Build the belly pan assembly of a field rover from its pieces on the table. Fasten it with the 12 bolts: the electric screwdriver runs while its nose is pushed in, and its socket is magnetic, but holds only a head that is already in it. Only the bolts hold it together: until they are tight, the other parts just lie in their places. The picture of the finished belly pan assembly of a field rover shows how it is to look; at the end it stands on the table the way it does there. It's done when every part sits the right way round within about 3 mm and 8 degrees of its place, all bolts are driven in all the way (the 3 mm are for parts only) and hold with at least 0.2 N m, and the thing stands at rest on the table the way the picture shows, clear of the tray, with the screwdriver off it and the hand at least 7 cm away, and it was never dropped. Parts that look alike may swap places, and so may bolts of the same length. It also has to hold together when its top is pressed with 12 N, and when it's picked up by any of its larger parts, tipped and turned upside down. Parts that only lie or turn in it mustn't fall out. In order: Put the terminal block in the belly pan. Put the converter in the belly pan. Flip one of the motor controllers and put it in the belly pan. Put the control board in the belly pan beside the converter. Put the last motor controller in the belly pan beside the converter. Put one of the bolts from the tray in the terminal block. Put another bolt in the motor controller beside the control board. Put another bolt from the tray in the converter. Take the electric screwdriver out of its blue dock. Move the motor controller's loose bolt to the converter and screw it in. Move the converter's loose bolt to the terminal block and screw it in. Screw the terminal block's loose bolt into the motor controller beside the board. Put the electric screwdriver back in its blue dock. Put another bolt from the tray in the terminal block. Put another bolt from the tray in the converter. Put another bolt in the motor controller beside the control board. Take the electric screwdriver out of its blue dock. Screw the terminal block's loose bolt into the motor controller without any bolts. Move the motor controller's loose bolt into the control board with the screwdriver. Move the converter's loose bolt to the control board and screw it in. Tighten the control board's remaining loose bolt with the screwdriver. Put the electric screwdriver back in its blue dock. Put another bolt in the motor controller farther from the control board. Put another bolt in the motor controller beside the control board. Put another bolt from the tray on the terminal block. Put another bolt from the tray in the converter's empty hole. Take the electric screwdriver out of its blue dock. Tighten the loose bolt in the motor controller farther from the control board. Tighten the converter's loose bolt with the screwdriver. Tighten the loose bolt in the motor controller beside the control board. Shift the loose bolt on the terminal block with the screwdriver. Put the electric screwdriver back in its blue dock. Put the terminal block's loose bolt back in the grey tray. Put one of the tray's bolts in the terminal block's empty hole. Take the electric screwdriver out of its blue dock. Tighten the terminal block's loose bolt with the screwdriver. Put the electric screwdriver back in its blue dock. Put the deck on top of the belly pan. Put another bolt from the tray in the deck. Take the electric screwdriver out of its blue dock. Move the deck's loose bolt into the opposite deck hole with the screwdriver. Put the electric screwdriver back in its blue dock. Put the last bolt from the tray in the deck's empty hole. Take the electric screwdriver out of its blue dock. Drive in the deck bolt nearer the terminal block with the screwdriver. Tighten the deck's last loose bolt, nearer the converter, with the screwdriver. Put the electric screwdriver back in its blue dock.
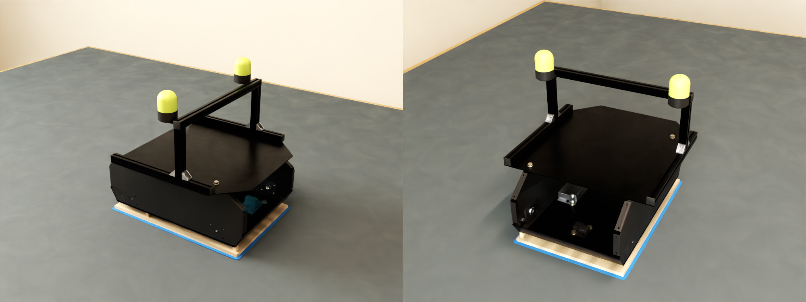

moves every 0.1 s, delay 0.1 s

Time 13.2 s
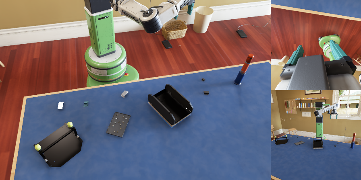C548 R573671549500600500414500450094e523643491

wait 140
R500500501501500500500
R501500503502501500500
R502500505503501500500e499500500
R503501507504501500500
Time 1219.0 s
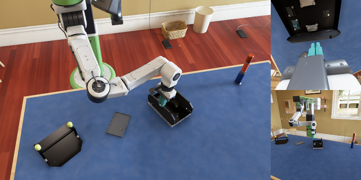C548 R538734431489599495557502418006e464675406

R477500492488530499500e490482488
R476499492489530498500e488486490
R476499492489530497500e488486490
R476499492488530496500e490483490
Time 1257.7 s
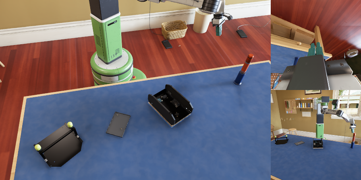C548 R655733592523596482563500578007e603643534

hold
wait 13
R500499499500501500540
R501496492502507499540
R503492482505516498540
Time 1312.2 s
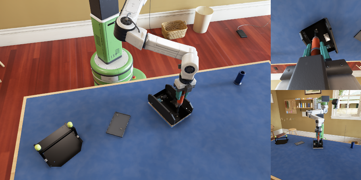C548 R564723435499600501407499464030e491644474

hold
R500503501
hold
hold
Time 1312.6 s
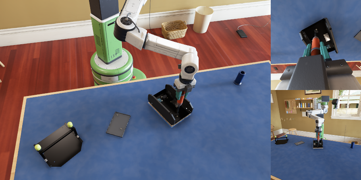C548 R564723435499600501407499464030e491644474

hold
hold
R500503500
hold
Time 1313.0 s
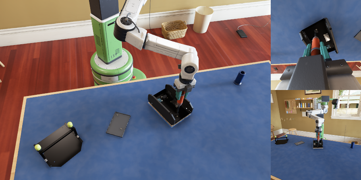C548 R564723435499600501407499464030e491644474

hold
hold
hold
R499503500
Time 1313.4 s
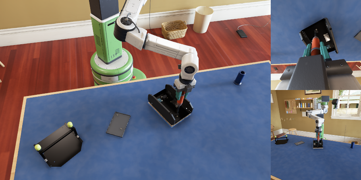C548 R564723435499600501407499464030e491644474

hold
hold
hold
hold
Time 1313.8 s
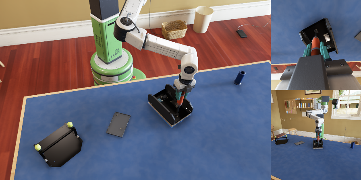C548 R564723435499600501407499464030e491644474

hold
hold
hold
hold
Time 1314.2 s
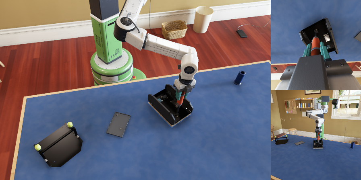C548 R564723435499600501407499464030e491644474

Re515630535
hold
R496504500
hold
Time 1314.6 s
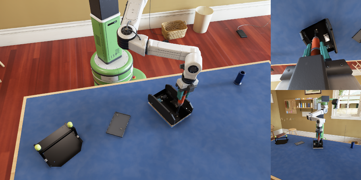C548 R566723436493600500408494461030e495662477

hold
hold
hold
hold
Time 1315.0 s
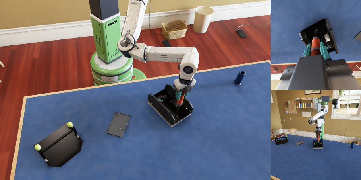C548 R564723435499600501407499464030e494677483

hold
hold
hold
hold
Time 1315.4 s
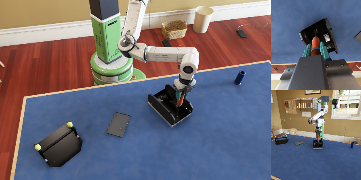C548 R564723435499600500407499464030e494677483

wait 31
R500498501e498496499
R500493501e496490496
R499483500e494481493
R499470500e493471489
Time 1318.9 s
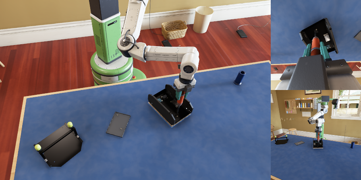C548 R564722435499600500407499464030e493673482

R500458500e492461487
R502451501e493452486
R513456508500497500500e502458488
R527470517500494500500e513470490
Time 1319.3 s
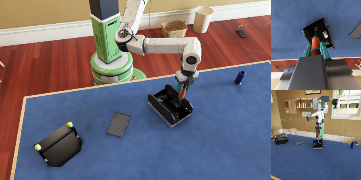C548 R564707435499600501407499464030e491659477

R540485524500491500500e522475490
R545492527500490500500
R547496528500490500500e534493493
R546497528500490500500
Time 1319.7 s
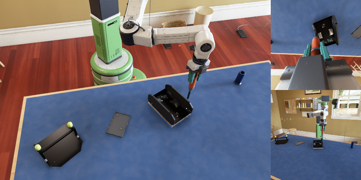C548 R582698446499600500412499452030e503648473

R545496528500490500500
R546495529501490499500e538496498
R546495528501490499500
R545494527500490500500
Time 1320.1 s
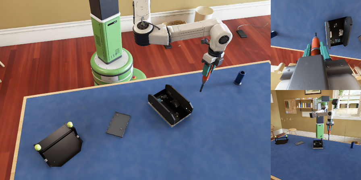C548 R599697457499600501419500441030e516648472

R546494528499490500500e543494504
R547494528500490499500
R546496528500490499500
R545498528500490500500e544495511
